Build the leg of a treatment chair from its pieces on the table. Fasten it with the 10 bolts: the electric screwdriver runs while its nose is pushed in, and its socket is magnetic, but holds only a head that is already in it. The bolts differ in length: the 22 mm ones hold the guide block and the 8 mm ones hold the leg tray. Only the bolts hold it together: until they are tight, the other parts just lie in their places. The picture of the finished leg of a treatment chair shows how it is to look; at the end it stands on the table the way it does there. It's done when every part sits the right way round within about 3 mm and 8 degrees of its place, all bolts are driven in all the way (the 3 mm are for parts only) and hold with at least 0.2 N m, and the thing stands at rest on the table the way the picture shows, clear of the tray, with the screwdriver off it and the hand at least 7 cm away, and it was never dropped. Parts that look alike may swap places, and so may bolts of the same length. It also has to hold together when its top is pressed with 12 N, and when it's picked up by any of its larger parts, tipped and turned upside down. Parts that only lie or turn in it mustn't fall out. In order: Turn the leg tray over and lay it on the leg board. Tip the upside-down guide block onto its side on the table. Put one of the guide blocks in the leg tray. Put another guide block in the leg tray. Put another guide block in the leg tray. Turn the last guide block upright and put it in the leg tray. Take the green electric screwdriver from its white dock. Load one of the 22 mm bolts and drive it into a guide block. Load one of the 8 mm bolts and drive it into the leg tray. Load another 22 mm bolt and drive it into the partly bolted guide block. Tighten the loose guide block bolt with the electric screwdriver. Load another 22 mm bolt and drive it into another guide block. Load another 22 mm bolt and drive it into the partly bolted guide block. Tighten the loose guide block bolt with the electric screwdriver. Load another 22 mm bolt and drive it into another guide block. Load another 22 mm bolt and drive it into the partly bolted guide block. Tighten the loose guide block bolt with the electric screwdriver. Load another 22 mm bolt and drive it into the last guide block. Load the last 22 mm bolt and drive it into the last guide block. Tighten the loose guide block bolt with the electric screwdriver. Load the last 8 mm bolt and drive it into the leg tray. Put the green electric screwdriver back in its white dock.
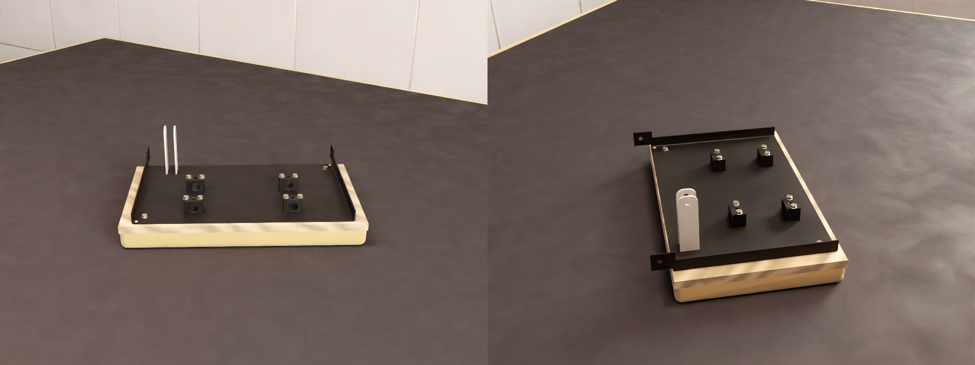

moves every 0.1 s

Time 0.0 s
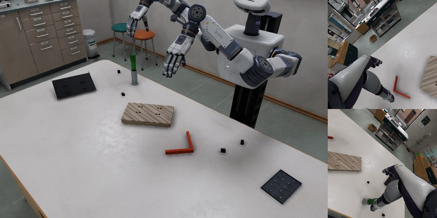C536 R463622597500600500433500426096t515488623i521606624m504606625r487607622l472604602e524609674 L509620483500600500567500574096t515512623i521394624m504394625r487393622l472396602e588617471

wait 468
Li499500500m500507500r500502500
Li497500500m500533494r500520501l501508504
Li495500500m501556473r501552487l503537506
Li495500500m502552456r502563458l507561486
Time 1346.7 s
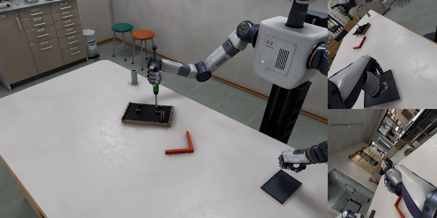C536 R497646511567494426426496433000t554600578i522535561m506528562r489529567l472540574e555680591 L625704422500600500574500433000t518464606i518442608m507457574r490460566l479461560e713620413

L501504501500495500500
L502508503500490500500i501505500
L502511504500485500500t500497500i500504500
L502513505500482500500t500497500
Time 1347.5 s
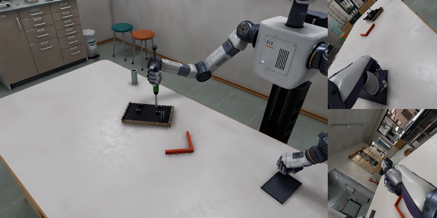C536 R497646511567494426426496433000t554600578i522535561m506528562r489529567l472540574e555680591 L626712425500600500592500461000t518460606i519449608m507457572r490460564l479461558e716620414

L500508501m500500497r500500497
L500507500t500497498m500500497r500500497l500500498
L500505500m500500497l501499498
Lm500500497r500499498l501499498
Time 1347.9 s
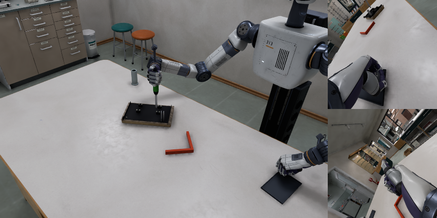C536 R497646511567494426426496433000t554600578i522535561m506528562r489529567l472540574e555680591 L626715425500600500593500462000t518460606i519449608m507457569r490460561l479460556e715621414

Lr500499498l500499498
Lm500499498
Lr499499499
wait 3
L500501500
hold
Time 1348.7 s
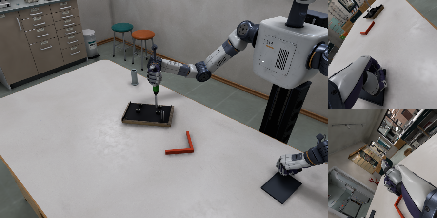C536 R497646511567494426426496433000t554600578i522535561m506528562r489529567l472540574e555680591 L626715425500600500592500462000t518460606i520449608m507456566r490458559l478459554e715621414

hold
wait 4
L501499499
L501499499499500501500
L500499498
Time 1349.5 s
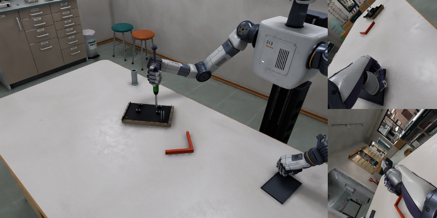C536 R497646511567494426426496433000t554600578i522535561m506528562r489529567l472540574e555680591 L626715425500600500592500462000t518460606i520449608m507456566r490458559l478459554e715621414

L500500497
L499501496
L499501496
L498502496
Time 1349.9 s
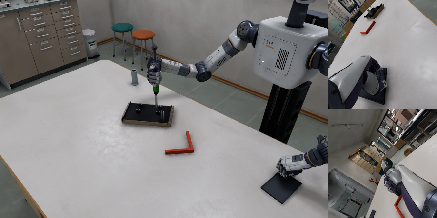C536 R497646511567494426426496433000t554600578i522535561m506528562r489529567l472540574e555680591 L626715423499600499592500462000t518460606i520449608m507456566r490458559l478459554e715621414

L499502496
L499502496
L499502496
L498501496
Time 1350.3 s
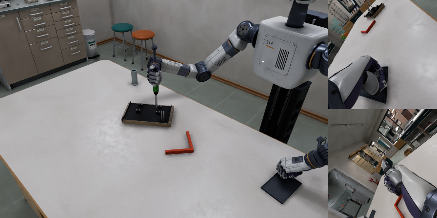C536 R497646511567494426426496433000t554600578i522535561m506528562r489529567l472540574e555680591 L625716422499600499592500462000t518460606i520449608m507456566r490458559l478459554e714621413

L498501496
L498500496
L499500496
L499500496
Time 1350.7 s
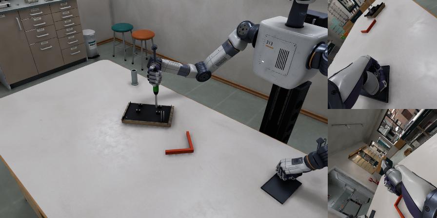C536 R497646511567494426426496433000t554600578i522535561m506528562r489529567l472540574e555680591 L625716421499600500592500462000t518460606i520449608m507456566r490458559l478459554e713622413

L499500496
L498500497
L499500497
L499500498
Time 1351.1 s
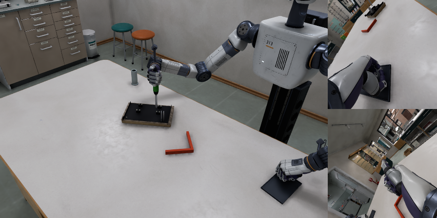C536 R497646511567494426426496433000t554600578i522535561m506528562r489529567l472540574e555680591 L624716419499600499592500462000t518460606i520449608m507456566r490458559l478459554e713622413

hold
hold
hold
hold
L501499500t501492496i501507496m500500501
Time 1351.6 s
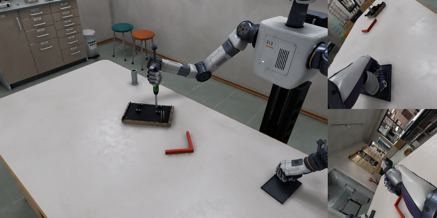C536 R497646511567494426426496433000t554600578i522535561m506528562r489529567l472540574e555680591 L624716419499600499592500462000t518460606i520449608m507456566r490458559l478459554e713622413

L501496500t502485490i503514490
L500492500t504477483i505520483m500500499
L498487499t504476481i505521482m500500498r500499498l500499498
L496484496501500499500t504477483i505519484l500500499
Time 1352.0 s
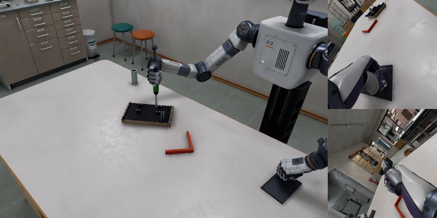C536 R497646511567494426426496433000t554600578i522535561m506528562r489529567l472540574e555680591 L624713419499600499592500462000t517459606i519450607m507456566r490458559l478459553e714621413

L492481492t502488492i502508492m500500502r500500501l501501501
L490482489t500506500i499490499m500502504r500502504l501502505
L490485490t500516501i498481500m499501508r500502505l500501504
L493490492m499500506r500500503
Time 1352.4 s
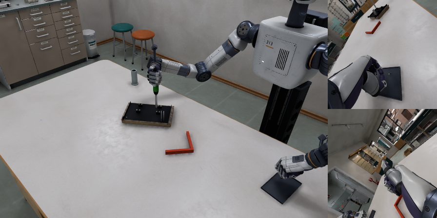C536 R497646511567494426426496433000t554600578i522535561m506528562r489529567l472540574e555680591 L620707415500600500593500462000t517463606i519441606m507457570r490460561l479461556e713621413

Lt499513501m500499505r500500502l500500502
Lm500499502r500500502
Lr500500502
Lt500501500r500500502l501500502
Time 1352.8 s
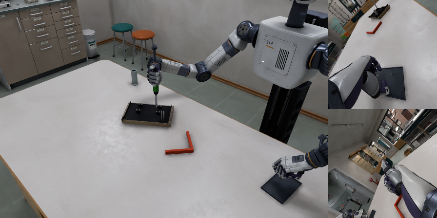C536 R497646511567494426426496433000t554600578i522535561m506528562r489529567l472540574e555680591 L620706414500600500593500462018t517476607i517430607m506456574r490459565l479461559e713621413

Lr500500502
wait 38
R501497500 L499498500500499500500t501492500i501508501
R503491500501501501500 L497494499500494501500t501493499i500503499
R507482500501502502500 L493489498500487500500t501488495i501511495m500500497r500500498l500500498
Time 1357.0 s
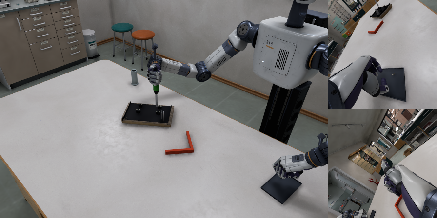C536 R498645511567494426426496433000t554600578i522535561m506528562r489529567l472540574e555680591 L619705414500600500593500464010t517471607i518435608m506456574r490459566l479461560e713620413

R516473500501504502500 L489482498500478500500t502481490i503517489r500500497l500500497
R525466499500506501500 L485477498499472500500t502478488i504520488m500500497
R532464499500508500500 L483475498499469500500t502483492i503514493m500500497r500500497l501500497
R536464499500509499500 L483475498500468500500t502487494i502512496m500500497r500500497
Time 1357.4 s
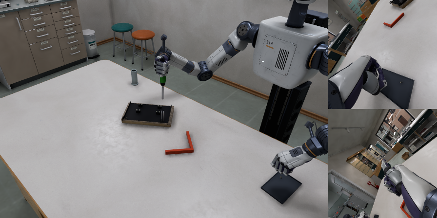C536 R507631510560495420420495440000t554600578i522535561m506528562r489529567l472540574e558682595 L613696413501600500600499502000t518457602i520445602m506456570r490460562l479461556e714619413

R536465499500509499500 L483475497500468500500m500500497l501499498
R533469499500509500500 L484476497500470501500i502512495m500500497r500500497l500500498
R527475499499507500500e505498515 L486479497500476501500t499508503i499495504m500500503r500500502l500500502
R519483499499504500500 L490485498500483501500
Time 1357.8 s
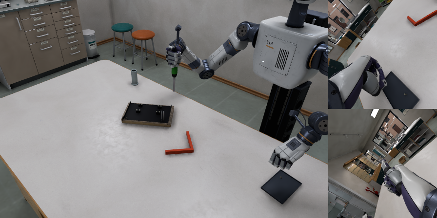C536 R518621510552494415414496449000t554600578i522535561m506528562r489529567l472540574e561682602 L608688412500600500594500535000t519457604i520447604m506456568r490460560l479460555e711619412

R509491499500502500500 L495492499500491500500m500500507r500500503
Lm500501503r500500502l500500502
R500499500 Lm500500502r500500502
Lm500500501r500500502l500500502
Lr500500502
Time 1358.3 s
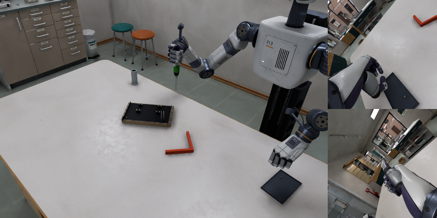C536 R520619510550494414413496450000t554600578i522535561m506528562r489529567l472540574e561682604 L606686412500600500590500543001t517465606i519441608m506457574r490460565l479461558e710619411

B501497504
B502489517
B505477536
B507466551
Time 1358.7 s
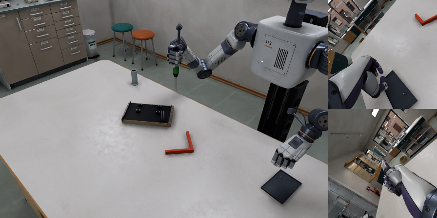C536 R519619505554494416416495446000t554600578i522535561m506528562r489529567l472540574e555682602 L610686412499600500588500547001t517465606i519441608m506457574r490460566l479461559e713619417

B506462557
B504465553
B502474540
B501486521
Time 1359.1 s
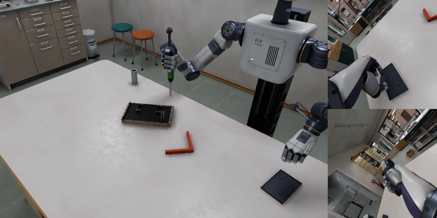C536 R515619497566493425425496434000t554600578i522535561m506528562r489529567l472540574e537682596 L619686418500600500581500559001t517465606i519441608m506457574r490460566l479461559e721619438

hold
hold
hold
hold
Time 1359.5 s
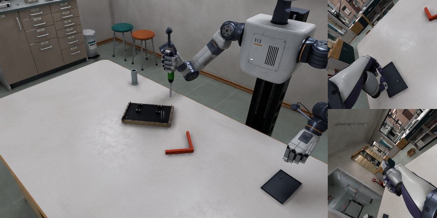C536 R516619495567494426426496433000t554600578i522535561m506528562r489529567l472540574e536682596 L621686418500600500580500561001t517465606i519441608m506457574r490460566l479461559e721619439

hold
R500500500
hold
hold
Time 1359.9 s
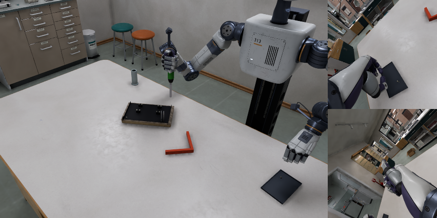C536 R516619495567494426426496433000t554600578i522535561m506528562r489529567l472540574e536682596 L620686418500600500580500561001t517465606i519441608m506457574r490460566l479461559e721619439

hold
hold
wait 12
L500504500
L500512501
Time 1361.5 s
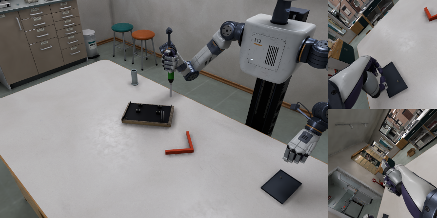C536 R516619495567494426426496433000t554600578i522535561m506528562r489529567l472540574e536682596 L620686418500600500580500561001t517465606i519441608m506457574r490460566l479461559e721619439

R501499499 L501523501
L501531501500499500500
L501535500
L501533501
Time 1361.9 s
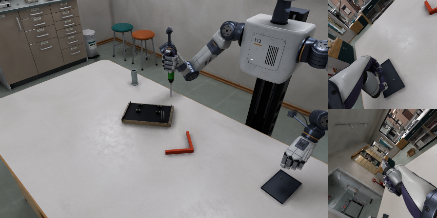C536 R516619495567494426426496433000t554600578i522535561m506528562r489529567l472540574e536682596 L621697418500600500579500561001t517465606i519441608m506457574r490460566l479461559e719622438

L501527500
L500520501
L500512500
L500506500
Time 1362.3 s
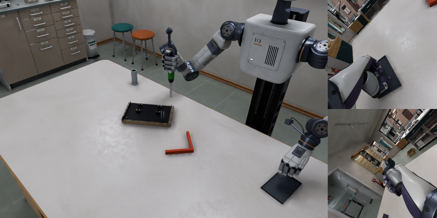C536 R516619495567494426426496433000t554600578i522535561m506528562r489529567l472540574e536682596 L621705418500600500579500561001t517465606i519441608m506457574r490460566l479461559e717625436

hold
hold
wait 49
Lt500496500i500505500
L499503501
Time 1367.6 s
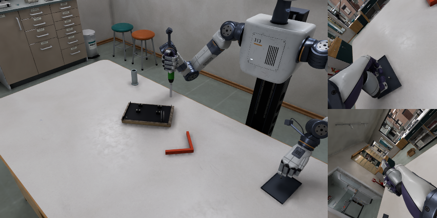C536 R516619495567494426426496433000t554600578i522535561m506528562r489529567l472540574e536682596 L621706418500600500579500561000t517463606i518443608m506457574r490460566l479461559e717625436

L498508503t500496500i500505500
L497513505i501505499
L496517506t500498500
L496517505t500497500i500503500
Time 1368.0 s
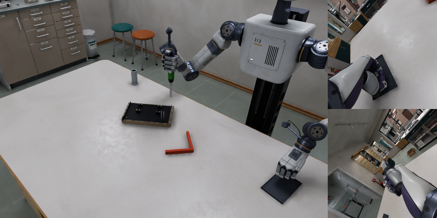C536 R516619495567494426426496433000t554600578i522535561m506528562r489529567l472540574e536682596 L619711420500600500579500561000t517461606i519448608m506457574r490460566l479461559e715627435

L497515504t500496500
L498510502t500499499i500502499m500500499
L500508501t501497498i501505497m500500497r500500497l500500498
L500506500
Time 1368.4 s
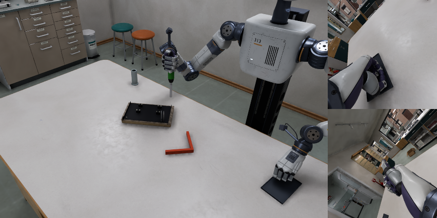C536 R516619495567494426426496433000t554600578i522535561m506528562r489529567l472540574e536682596 L619715421500600500579500561000t517460606i519449608m506457572r490460564l479461558e713629435

L500504500i501504498m500500497r500500497l500500497
L500502500m500500497r500500497
Lm500500497r500500497l501499498
Lm500500497l500499498
Lr500499498l500499498
Lm500499498
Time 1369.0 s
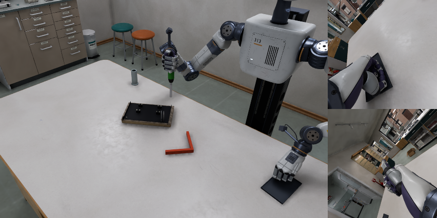C536 R516619495567494426426496433000t554600578i522535561m506528562r489529567l472540574e536682596 L619716421500600500579500561000t518460606i520449608m507457567r490459560l479459554e712630434

Lr500499499
L501501498
L503501497
L504501496
L504501496
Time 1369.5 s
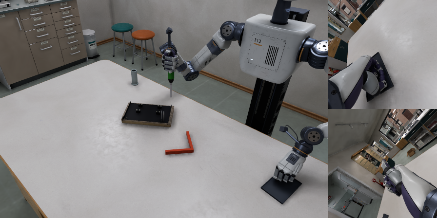C536 R516619495567494426426496433000t554600578i522535561m506528562r489529567l472540574e536682596 L619716420500600500579500561000t518460606i520449608m507456566r490459559l478459554e713630435

L503501496
L503501496
L503501496
L503501496
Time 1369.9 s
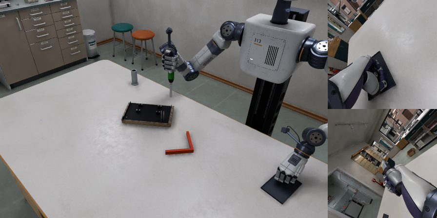C536 R516619495567494426426496433000t554600578i522535561m506528562r489529567l472540574e536682596 L620716419500600500579500561000t518460606i520449608m507456566r490459559l478459554e714629435

L503501497
hold
hold
hold
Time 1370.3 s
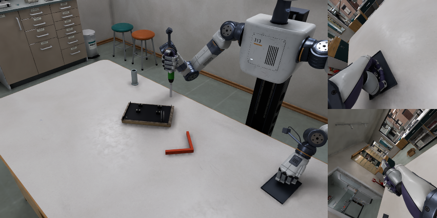C536 R516619495567494426426496433000t554600578i522535561m506528562r489529567l472540574e536682596 L621716418500600500579500561000t518460606i520449608m507456566r490459559l478459554e714629435

hold
L500500500t501493496i501506496
L500498500t502485491i503513491
L500494500t504478484i505520484r500499499l500500499
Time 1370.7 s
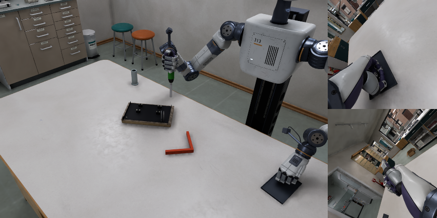C536 R516619495567494426426496433000t554600578i522535561m506528562r489529567l472540574e536682596 L621716418500600500579500561000t518459606i520449607m507456566r490459559l478459554e714629435

L500488499t504476482i505521482m500500498r500499498l500499498
L502484496t504477483i505520483
L504481490t503487491i503510491m500500501r500501502l501501501
L506481486t500504498i499492498m500502504r500501505l501502505
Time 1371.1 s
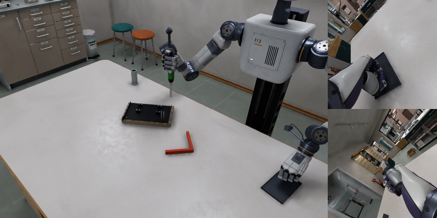C536 R516619495567494426426496433000t554600578i522535561m506528562r489529567l472540574e536682596 L622711416500600500579500561000t517459606i519449607m507456565r490458558l478459552e716626436

L506484487t500514500i498482500m500501508r500501504l500501504
L504489491t500516502i498482501l500501502
L502495495t499514503r500500502l500500502
Lt499507501m500499502
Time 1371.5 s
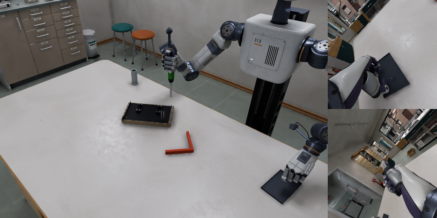C536 R516619495567494426426496433000t554600578i522535561m506528562r489529567l472540574e536682596 L623706412500600500579500561012t517471607i517433607m507457572r490459562l479460556e718624437

Lr500500502l500500502
Lt500501499r500500502l500500502
hold
Lr500500502
Lr500501501
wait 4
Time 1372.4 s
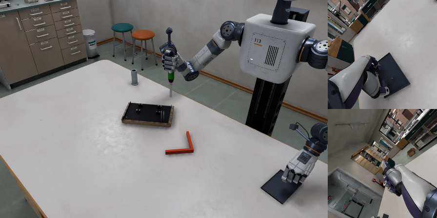C536 R516619495567494426426496433000t554600578i522535561m506528562r489529567l472540574e536682596 L623706412500600500579500561018t517476606i517430607m507456574r490460566l479461559e718624437

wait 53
L499499499t501494500i500506500
R499499501 L493497497501495500500t501492500i500503500
L485494494501489501500t501490497i501509497m500500498r500499498l500500498
L475491490500481503500t501483492i503516491m500500497r500500497
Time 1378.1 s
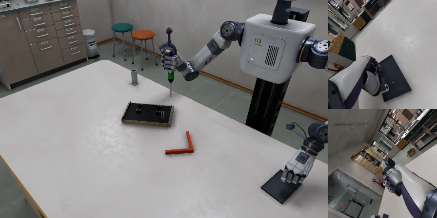C536 R516619495567494426426496433000t554600578i522535561m506528562r489529567l472540574e536682596 L620705410499600501573500568006t518467605i518437606m507456573r490460565l479461559e716625436

L467490488500476505500t503479488i505521487m500500497l501500497
L461488486500472506500t502482491i503516491m500500497r500500497
L460487485501471505500t502486494i502512496m500500497r500500497l501499498e456513482
L459486485501470505500m500500497r500500497l500500498
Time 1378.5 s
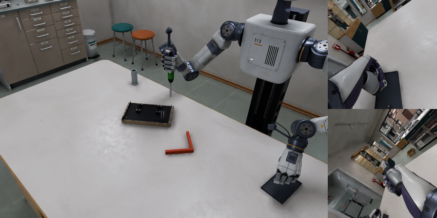C536 R516619495567494426426496433000t554600578i522535561m506528562r489529567l472540574e536682596 L607701406492600500548504588000t518457602i520446603m507456569r490460562l479460556e703630430

L459486485500470505500t502488493m500500497r500500497l500500498
L460487485500471505500t499508503i498495504m499500506r500500502l500500502
L460487485500471505500m499500506l500501503e445509491
L460487485500471505500i499495503m500499504
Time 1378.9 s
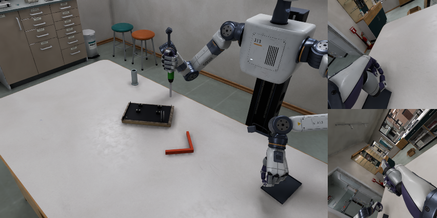C536 R516619495567494426426496433000t554600578i522535561m506528562r489529567l472540574e536682596 L589695399485599496504505600000t518463606i518442608m506456573r490460563l479461557e683635425

L459487485500471505500m500500502r500500502l500500502
L459487484501470505500r500500502l500500502
L460486485501471506500
L460486485500471506500r500500502e437499510
